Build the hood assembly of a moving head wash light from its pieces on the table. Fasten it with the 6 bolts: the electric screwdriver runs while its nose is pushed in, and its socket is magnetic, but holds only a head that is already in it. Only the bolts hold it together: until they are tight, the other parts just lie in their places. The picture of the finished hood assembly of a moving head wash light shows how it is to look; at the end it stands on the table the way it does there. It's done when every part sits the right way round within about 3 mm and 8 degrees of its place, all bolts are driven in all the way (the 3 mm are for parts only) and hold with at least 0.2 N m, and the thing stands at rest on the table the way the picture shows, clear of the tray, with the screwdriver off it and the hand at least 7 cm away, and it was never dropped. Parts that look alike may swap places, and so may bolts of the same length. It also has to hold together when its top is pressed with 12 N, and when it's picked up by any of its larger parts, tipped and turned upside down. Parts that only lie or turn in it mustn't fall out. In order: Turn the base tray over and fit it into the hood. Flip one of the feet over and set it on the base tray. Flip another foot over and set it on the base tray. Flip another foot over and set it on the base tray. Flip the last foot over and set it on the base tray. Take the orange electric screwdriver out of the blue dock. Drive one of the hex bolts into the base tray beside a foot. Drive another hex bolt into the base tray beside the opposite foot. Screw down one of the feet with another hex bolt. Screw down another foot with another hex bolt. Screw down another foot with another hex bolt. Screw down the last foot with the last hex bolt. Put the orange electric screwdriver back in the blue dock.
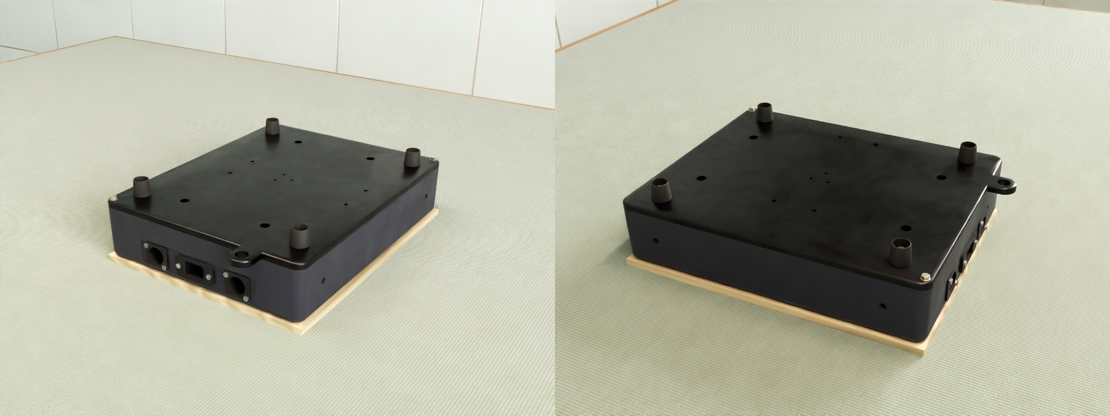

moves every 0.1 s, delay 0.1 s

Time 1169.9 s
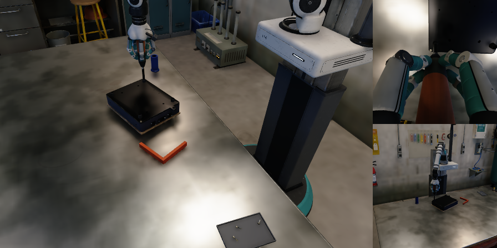C539 R455639539499600501402499517030t500478646i522494646m514519646r487520647l478494646e535515520

Rt497518490
Rt497518490
Rt497518490
R502501499t497518490
Rt497518490
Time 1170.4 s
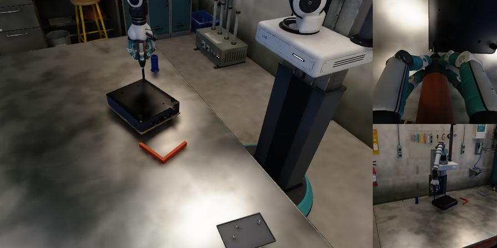C539 R455639539499600501402499517030t500478646i522494646m514519646r487520647l478494646e535515520

R501501500t497518490i474512482
Rt497518490
Rt497518490
Rt497518490
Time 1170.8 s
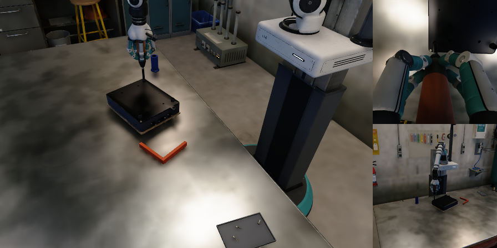C539 R455639539499600502402499517030t500478646i522494646m514519646r487520647l478494646e535515520

Rt497518490
Rt497518490
R502502500t497518490
Rt497518490
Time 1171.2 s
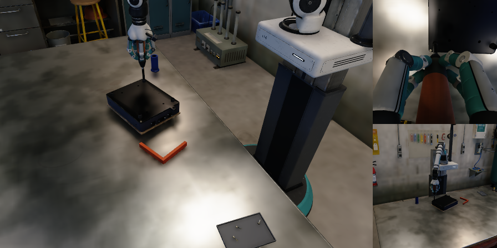C539 R455639539499600502402499517030t500478646i522494646m514519646r487520647l478494646e535515520

R502501500t497518490
R501500500t497518490l531511478
R501501500t497518490
Rt497518490
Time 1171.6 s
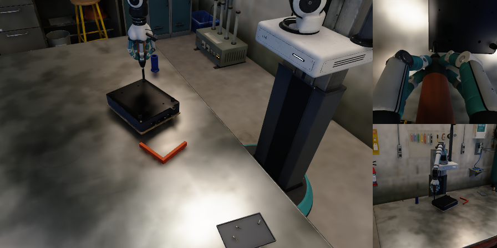C539 R455639539499600502402499517030t500478646i522494646m514519646r487520647l478494646e535515520

Rt497518490
Rt497518490l531511479
Rt497518490
Rt497518490i473511482
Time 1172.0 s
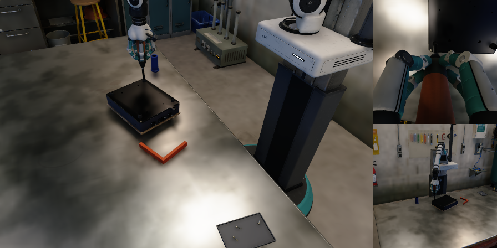C539 R455639539499600501402499517030t500478646i522494646m514519646r487520647l478494646e535515520

Rt497518490
Rt497518490
Rt497518490
R502502500t497518490
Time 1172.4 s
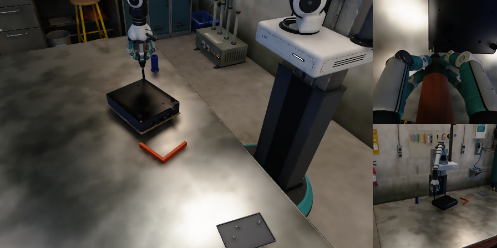C539 R455639539499600501402499517030t500478646i522494646m514519646r487520647l478494646e535515520

Rt497518490
R501501500t497518490
Rt497518490
Rt497518490
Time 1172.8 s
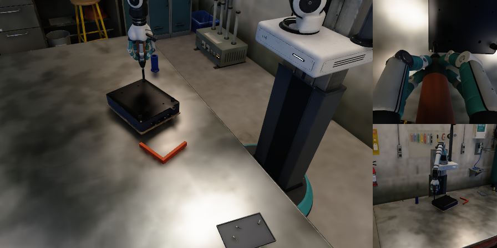C539 R455640539499600501402499517030t500478646i522494646m514519646r487520647l478494646e534515520

Rt497518490
Rt497518490
Rt497518490
Rt497518490
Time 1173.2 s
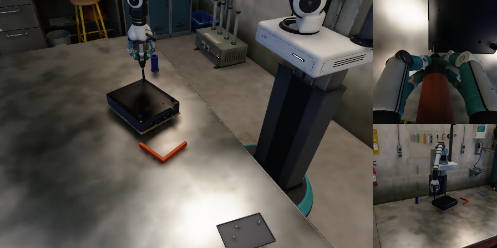C539 R455640539499600501402499517030t500478646i522494646m514519646r487520647l478494646e534515520

R502501499t497518490
Rt497518490
Rt497518490
R501501500t497518490
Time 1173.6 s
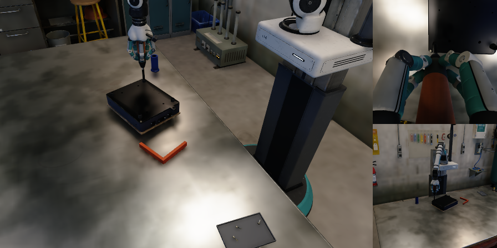C539 R455640538499600502402499517030t500478646i522494646m514519646r487520647l478494646e534515520

Rt497518490
Rt497518490
Rt497518490
Rt497518490
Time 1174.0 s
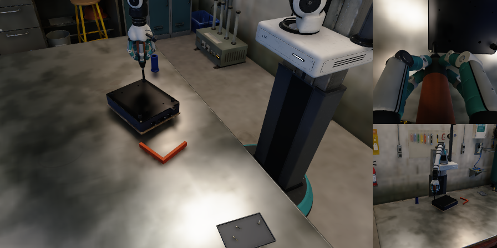C539 R455640539499600502402499517030t500478646i522494646m514519646r487520647l478494646e534515520

Rt497518490
Rt497518490
Rt497518490
R502501500t497518490
Rt497518490
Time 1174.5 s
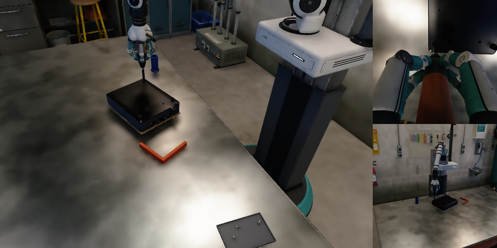C539 R455640539499600502402499517030t500478646i522494646m514519646r487520647l478494646e534515520

Rt497518490
R501501500t497518490
Rt497518490
Rt497518490
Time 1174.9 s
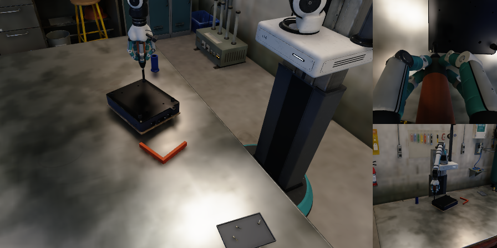C539 R455640539499600502402499517030t500478646i522494646m514519646r487520647l478494646e534515520

Rt497518490
Rt497518490
R502501500t497518490
Rt497518490
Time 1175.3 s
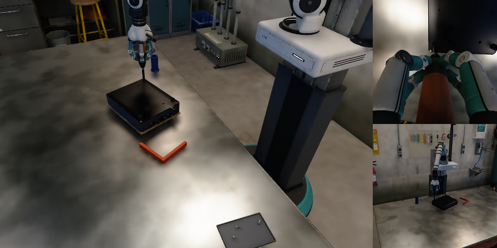C539 R455640539499600502402499517030t500478646i522494646m514519646r487520647l478494646e534516520

R501501500t497518490
Rt497518490
Rt497518490
R502501500t497518490
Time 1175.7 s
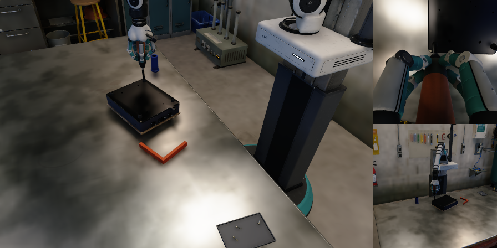C539 R455640539499600502402499517030t500478646i522494646m514519646r487520647l478494646e534516520

Rt497518490
Rt497518490
R501501500t497518490
Rt497518490
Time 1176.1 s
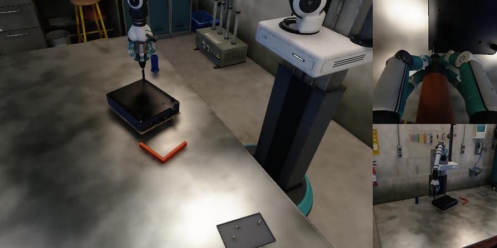C539 R455640539499600502402499517030t500478646i522494646m514519646r487520647l478494646e534516520

Rt497518490
Rt497518490
Rt497518490
Rt497518490r523473476l532510478
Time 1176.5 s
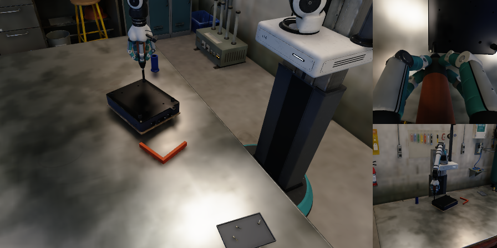C539 R455640539499600501401499517030t500478646i522492646m515519646r489521647l479496646e534516520

Rt497518490i473513482l531509478
Rt497518490m475478479l531509479
Rt497518490r522472476
Rt497518490l530509480
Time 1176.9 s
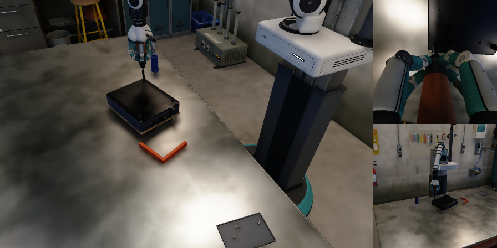C539 R455640539499600501401499517030t500478646i522493646m515519646r488520647l479495646e534516520

Rt497518490
Rt497518490r523473476l529509481
Rt497518490l529509480
Rt497518490l530509480
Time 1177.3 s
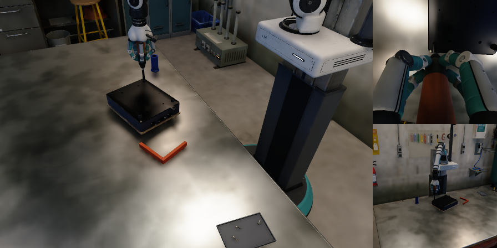C539 R455640539499600501402499517030t500478646i522494646m514520646r487520647l479494646e534516520

Rt497518490
Rt497518490
Rt497518490
Rt497518490
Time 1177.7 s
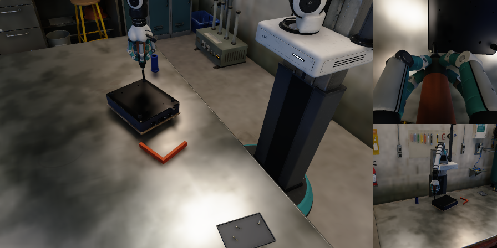C539 R455640539499600501402499517030t500478646i522494646m514520646r487520647l479494646e534516520

Rt497518490i473513481
Rt497518490
Rt497518490
Rt497518490l529509481
Rt497518490
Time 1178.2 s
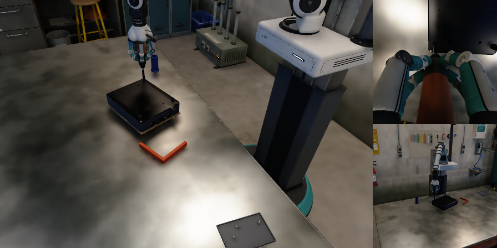C539 R455640539499600501402499517030t500478646i522494646m514520646r487520647l479494646e534516520

Rt497518490l529510480
Rt497518490
R501501499t497518490
Rt497518490
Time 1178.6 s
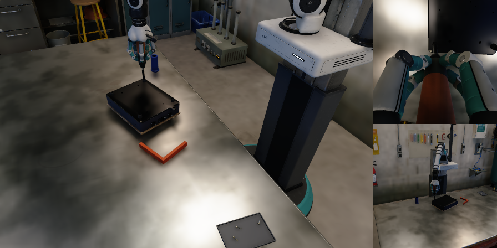C539 R455640539499600501402499517030t500478646i522494646m514520646r487520647l479494646e534516520

Rt497518490
R502501500t497518490r521472476l532507478
Rt498518490i474517481m472479478r518468475l532503479
Rt498518490i473517481r517470477l530503481
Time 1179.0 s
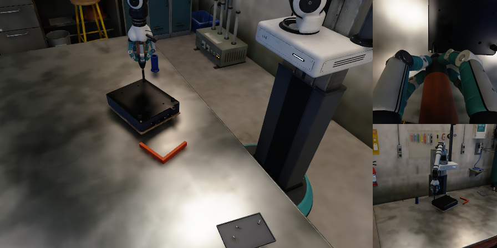C539 R455640538499600501401499517030t500478646i523493646m515520646r489520646l479495646e534516520

Rt498518491m474477478l529506482
R502501500t498518490i473514481r521473477l529508481
R502501500t498518490l529510480
Rt498518490m478476479
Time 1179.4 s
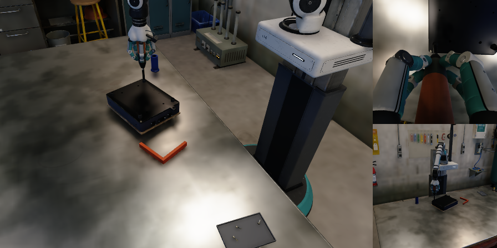C539 R455640539499600502401499517030t500478646i522495646m512521646r485519647l478492647e534516520

R501501501t497518490i474512482r524473476l529511480
Rt497518490
R501501500t497518490m479475479l529512480
R501501499t497518490i473511482r524474476
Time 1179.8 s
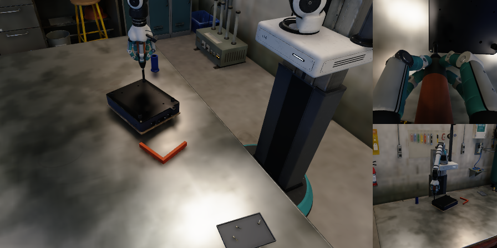C539 R455640539499600502402499517030t500478646i522495646m512521646r485519647l478493647e534516520

Rt497518490
R501502499t497518490
R501502499t497518490
Rt497518490
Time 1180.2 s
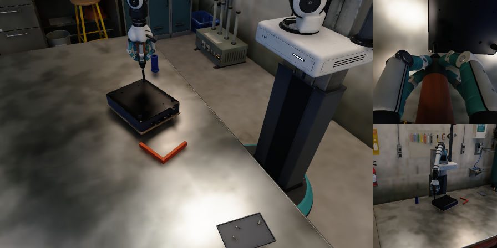C539 R454641539499600502402499517030t500478646i522494646m513520646r486519647l478494646e534516520

R502501499t497518490
R502502499t497518490m479475479
R503502499t497518490
R503502500t497518490i473511482l529512480
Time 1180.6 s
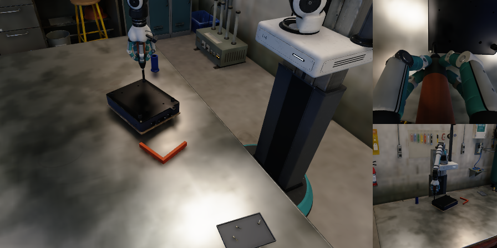C539 R455641538499600502402499517030t500478646i522494646m513520646r486520647l478494646e534516520

Rt497518490r524473476
R502502501t497518490l530511480
Rt497518490l530511479
R501502501t497518490
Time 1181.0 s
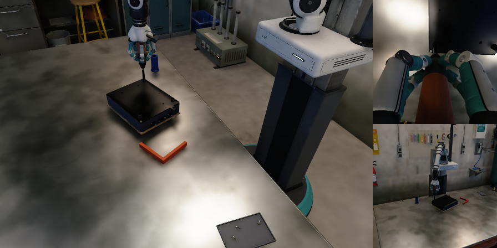C539 R455641539499600502402498517030t500478646i522494646m513520646r487520647l478494646e534516520

Rt497518490
R500501500t497518490
Rt497518490i473512482
R500502499t497518490l530511480
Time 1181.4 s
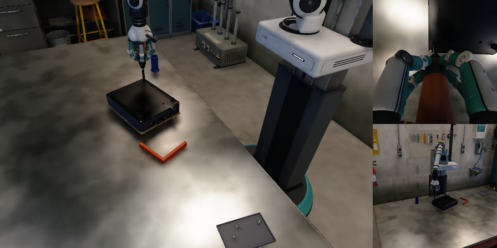C539 R454641539499600502402499517030t500478646i522494646m513520646r487520647l478494646e534516520

Rt497518490
R501502499t497518490
R502502498t497518490
Rt497518490
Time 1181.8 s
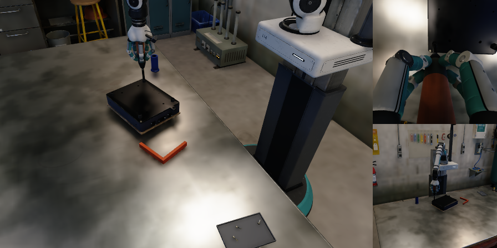C539 R454641539499600502402499517030t500478646i522494646m513520646r487520647l478494646e534516520

R503501499t497518490m479475479
R503501501t497518490
Rt497518490
Rt497518489l530511479
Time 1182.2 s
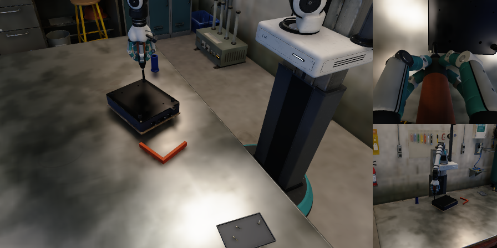C539 R455641539499600502402499517030t500478646i522494646m514520646r487520647l478494646e534516520

Rt497518490i473513482
Rt497518490
Rt497518490
Rt497518490
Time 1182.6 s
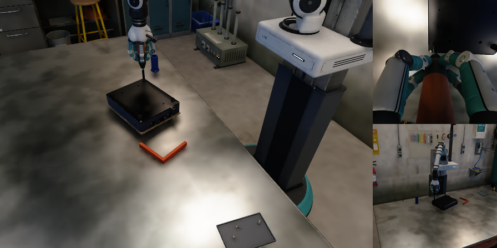C539 R455641539499600502402499517030t500478646i522494646m514520646r487520647l478494646e534516520

Rt497518490
Rt497518490
Rt497518490
Rt497518490
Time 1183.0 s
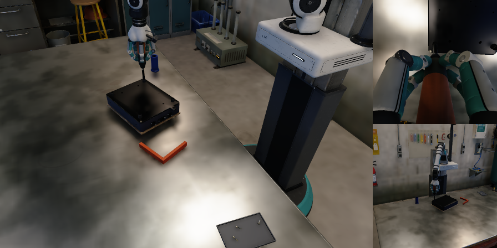C539 R455641539499600502402499517030t500478646i522494646m514520646r487520647l478494646e534516520

Rt497518490r523473476
Rt497518490
Rt497518490l530510479
Rt497518490
